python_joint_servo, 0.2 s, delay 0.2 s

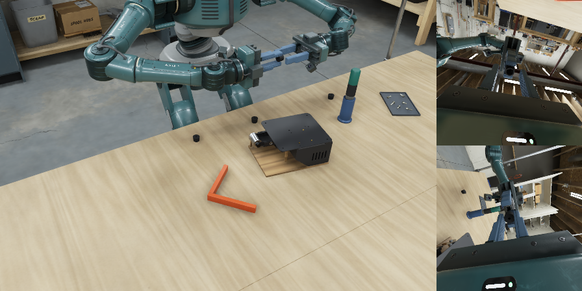R joints 72 52 -84 109 -6 33 -8, 429 -15 258, 1 100 0, 0 0 100, 20. L joints 50 46 -55 108 140 -40 109, 428 11 259, -1 -100 -1, 100 -1 0, 44. Torso joints 333. Base. Camera 1262 -699 794, -67 40 -63, 51 86 0
right.servo_j([1.252, 0.909, -1.464, 1.898, -0.110, 0.581, -0.140])
right.gripper.move(0.020)
left.servo_j([0.872, 0.798, -0.960, 1.891, 2.451, -0.703, 1.902])
left.gripper.move(0.044)
torso.move(0.333)
base.move(0.000, 0.000, 0.000)

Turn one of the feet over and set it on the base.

right.gripper.move(0.000)
left.servo_j([0.875, 0.792, -0.964, 1.891, 2.445, -0.698, 1.906])
left.gripper.move(0.004)
